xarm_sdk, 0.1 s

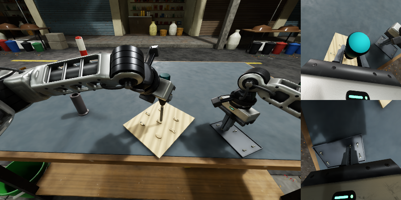R 436 -279 15, -1 0 -100, 94 35 -1, 2. L 458 -28 148, 58 -41 -71, -57 -82 0, 35. Base. Camera 127 4 376, 79 4 -61, 5 -100 0
right.set_servo_cartesian([436.5, -279.2, 15.1, -179.6, 0.1, 110.3])
right.set_gripper_position(19)
left.set_servo_cartesian([457.9, -27.7, 147.7, 179.9, -45.2, -34.9])
left.set_gripper_position(268)
base.move(0.0, 0.0, 0.0)

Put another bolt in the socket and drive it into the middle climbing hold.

right.set_servo_cartesian([436.2, -279.2, 15.0, -179.6, 0.1, 110.3])
right.set_gripper_position(42)
left.set_servo_cartesian([457.9, -27.7, 143.7, 179.8, -45.1, -34.9])
left.set_gripper_position(0)
base.move(-0.1, 0.0, 0.0)
